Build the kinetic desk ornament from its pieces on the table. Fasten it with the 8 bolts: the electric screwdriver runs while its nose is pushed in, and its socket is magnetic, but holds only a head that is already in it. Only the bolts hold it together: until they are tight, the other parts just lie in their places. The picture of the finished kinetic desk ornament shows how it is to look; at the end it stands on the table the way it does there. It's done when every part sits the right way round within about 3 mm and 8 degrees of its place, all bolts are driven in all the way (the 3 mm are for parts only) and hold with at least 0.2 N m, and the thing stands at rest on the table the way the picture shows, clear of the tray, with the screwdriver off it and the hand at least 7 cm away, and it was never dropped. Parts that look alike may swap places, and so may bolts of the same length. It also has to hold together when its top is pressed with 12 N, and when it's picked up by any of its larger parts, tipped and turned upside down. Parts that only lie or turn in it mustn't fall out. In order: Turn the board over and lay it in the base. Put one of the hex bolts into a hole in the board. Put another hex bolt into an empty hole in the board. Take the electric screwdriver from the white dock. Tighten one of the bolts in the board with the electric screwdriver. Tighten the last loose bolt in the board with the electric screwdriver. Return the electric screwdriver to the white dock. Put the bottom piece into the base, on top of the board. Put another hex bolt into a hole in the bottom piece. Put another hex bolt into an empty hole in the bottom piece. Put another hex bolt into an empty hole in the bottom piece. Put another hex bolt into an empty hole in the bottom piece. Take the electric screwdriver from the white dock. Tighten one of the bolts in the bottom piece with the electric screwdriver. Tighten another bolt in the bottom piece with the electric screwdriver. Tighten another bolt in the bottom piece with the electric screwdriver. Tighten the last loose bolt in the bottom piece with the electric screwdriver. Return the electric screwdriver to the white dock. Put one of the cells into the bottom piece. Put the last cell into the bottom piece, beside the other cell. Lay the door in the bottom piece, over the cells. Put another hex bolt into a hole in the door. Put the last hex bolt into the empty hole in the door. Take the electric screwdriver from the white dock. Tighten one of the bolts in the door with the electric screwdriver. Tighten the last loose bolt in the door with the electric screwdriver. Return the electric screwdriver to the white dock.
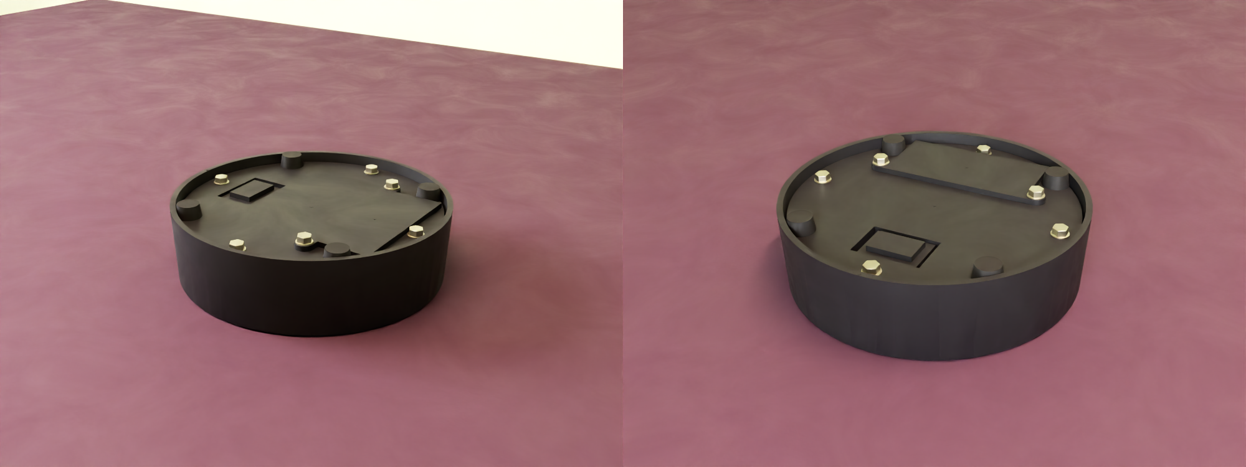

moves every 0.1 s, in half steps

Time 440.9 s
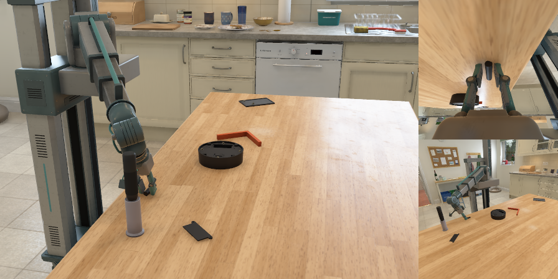C520 R447657582511592537404500530024e432598584

hold
hold
hold
hold
R500498500500500500495
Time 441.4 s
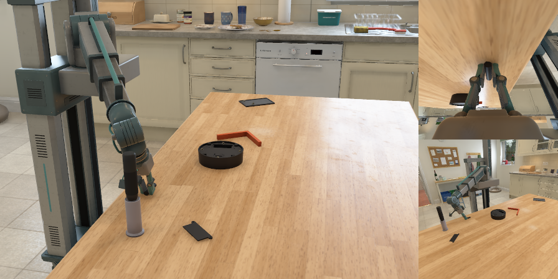C520 R447657582511592537404500530014e432598584

R500492500
R500486500
R498474500
R498464500
R498456500
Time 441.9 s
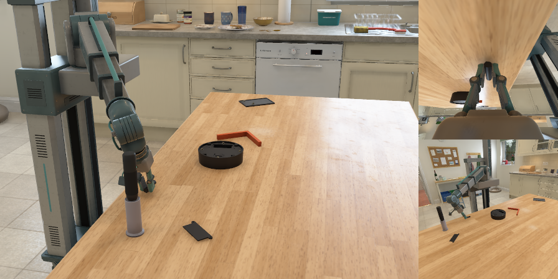C520 R447653582511592537404500530014e432595584

R500456500
R500468500
R500480500
hold
hold
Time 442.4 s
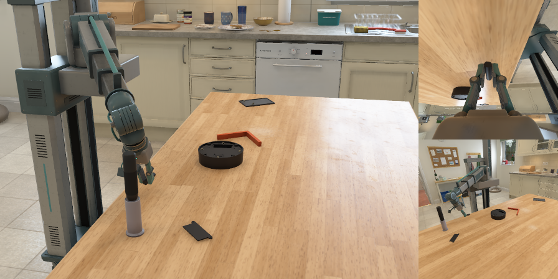C520 R447648582511592537404500530014e432590584

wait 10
R500498502
R503482506500498500500
R510460512500494498500
R526438532495480495500
R547426555492464491500
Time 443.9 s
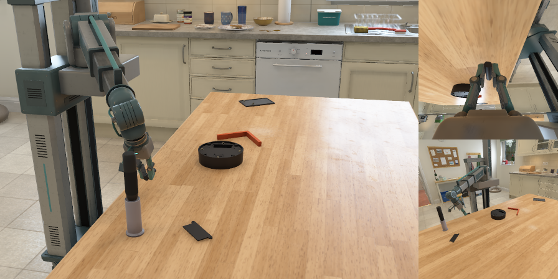C520 R448643584511592537404501527014e433586586

R568432581488448488500
R583446599485436484500
R593464609485428482500
R596478615487424482500
R600488616487424484500
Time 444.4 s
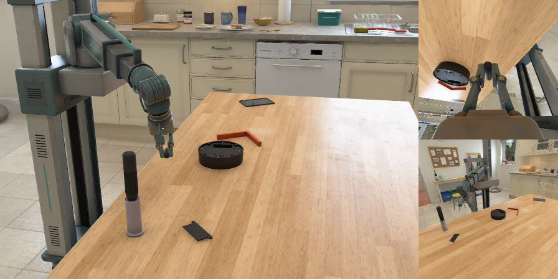C520 R463633601506595532401510487014e448576604

R600494616487424484500
R600498614489422486500
R600500614489422486500
R600500616492422487500
R599498618492422487500
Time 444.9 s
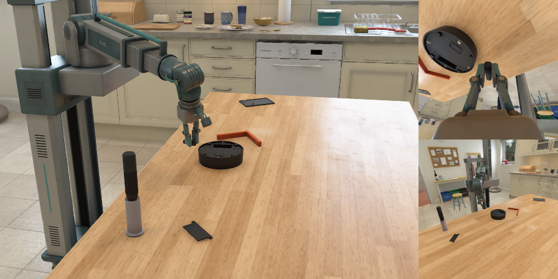C520 R482633622500597525422515440014e466575626

R599498618492420489500
R597498620492420491500
R597504617494422491500
R594510611495424493500
R585526596497432492500
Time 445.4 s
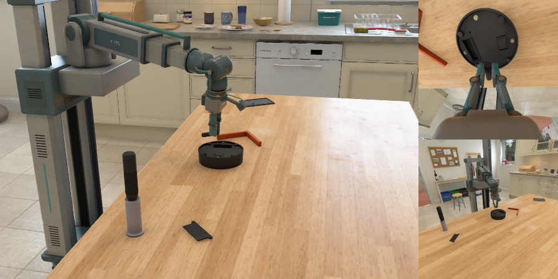C520 R500633644494598518463515408014e484574648

R572544580497444494500
R549552556499462496500
R528552531
R511544514
R503534506
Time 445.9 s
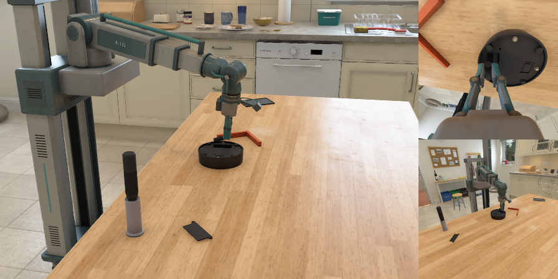C520 R510641655492598516487514402014e493581658

R500522502
hold
hold
hold
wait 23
R500506500500500502500
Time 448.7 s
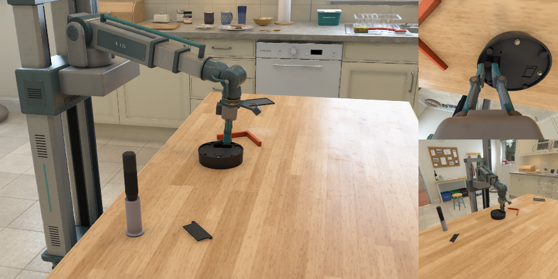C520 R510644655492598516488515402014e493584658

R500512498
R500518498
R500520498
R500516500
R498514500
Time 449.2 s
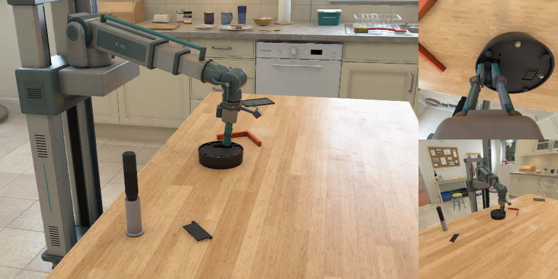C520 R510647655491598516488515402014e494586657

R498510500
R498510500
R498506500
hold
hold
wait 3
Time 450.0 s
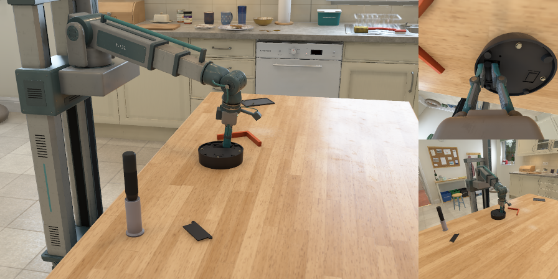C520 R510648655491598516488515402014e494587657

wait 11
R498502500502500500514
R498502500502500500504
hold
hold
hold
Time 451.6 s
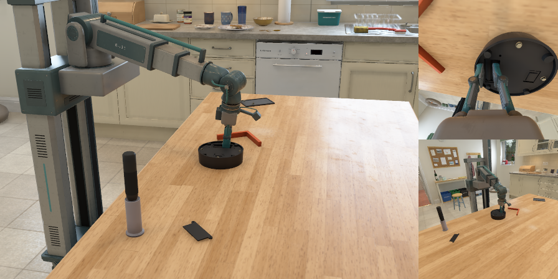C520 R509649655491598517487516402018e493587657

hold
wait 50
R500494500
R500474500
R498452490498500500503
R492434459496506501500
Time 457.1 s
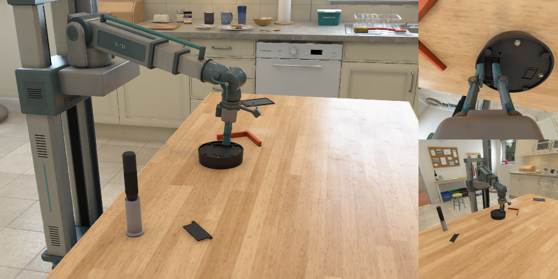C520 R509645654491598516488515402020e493585657

R486434423496514501508
R480450390494522501500
R476470370494528501503
R474486358492530503500
R473494352492530501503
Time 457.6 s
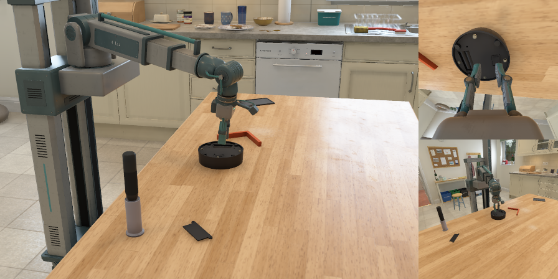C520 R505637633493599514473512404033e490578642

R472498347490530502500
R472498345490532502504
R472498345492532501500
R472498345492532501503
R472498345492530501500
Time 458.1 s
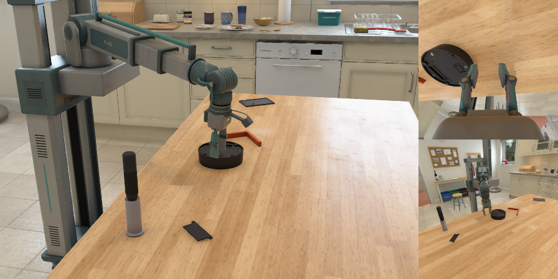C520 R500636604494599510454507412042e486577618

R472498347492530499504
R472500347492530499500
R472502347492532499503
R470502345492532499500
R468502345492532499500
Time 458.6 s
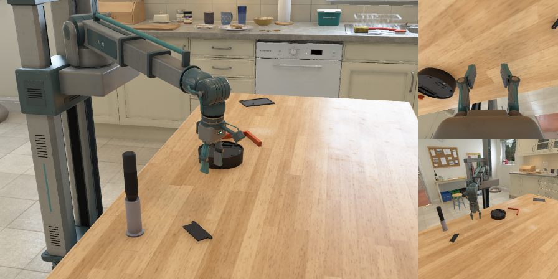C520 R495636575496600507437503422051e482577594

R468504345492530499500
R468506347492530499500
R469512353492530499500
R472518361493530497500
R476526368493528497500
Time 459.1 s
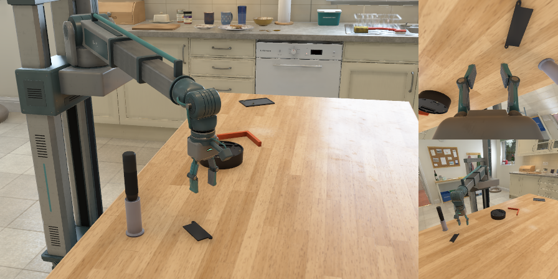C520 R489638548498600503423500436051e478578569

R480536378493526497500
R482550389494522499500
R483562406496520499500
R487568431
R490564455498508498500
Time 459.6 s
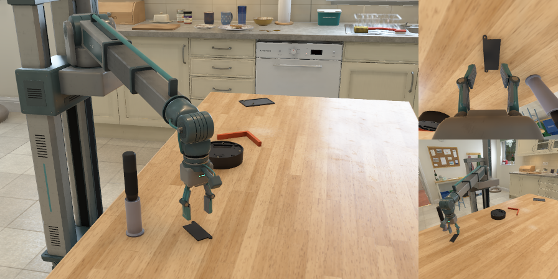C520 R486648529499600500415500447051e475587551

R494552479
R499536492
R500520498
hold
R500504500
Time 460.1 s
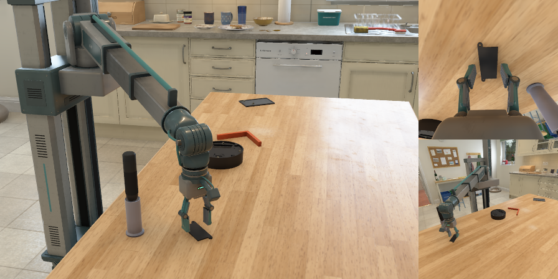C520 R485654527500600500415500448051e474593549

hold
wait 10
R500508500
R500516498
R500522498
R500520498
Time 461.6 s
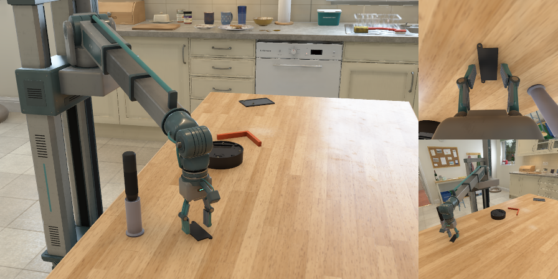C520 R485656527500600500415500448051e474595549

hold
hold
hold
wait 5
R500502500
R500502500500500500484
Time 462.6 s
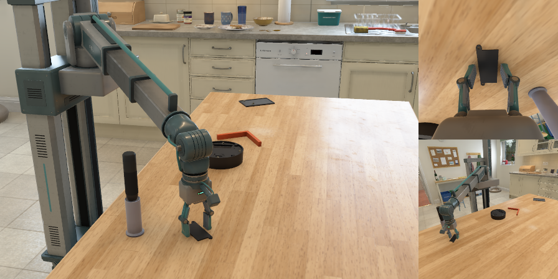C520 R485658527500600500415500448051e474596549

hold
hold
hold
hold
hold
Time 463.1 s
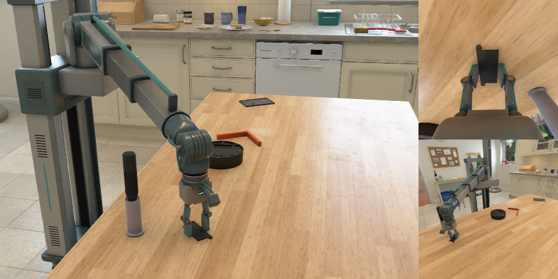C520 R485658527500600500415500448039e474596549

R500498500500500500494
R500494502
R500486502
R500474500
R500464500
